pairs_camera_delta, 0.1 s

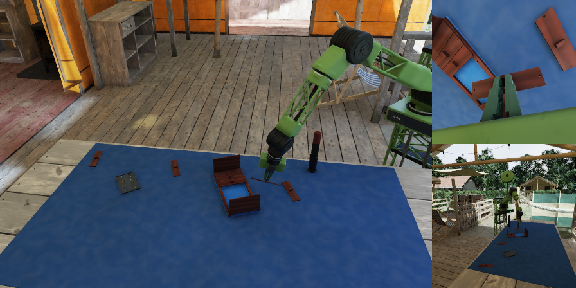R 234 166 1558, -15 75 64, 97 24 -5, 7. Base. Camera 1097, -3 -83 -56

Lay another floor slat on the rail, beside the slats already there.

position x=-43 y=-1 z=+10 rotation rx=+10.1 ry=-5.0 rz=-5.6 grip=-7 | base forward=+0 left=+0 turn_left=+0.0
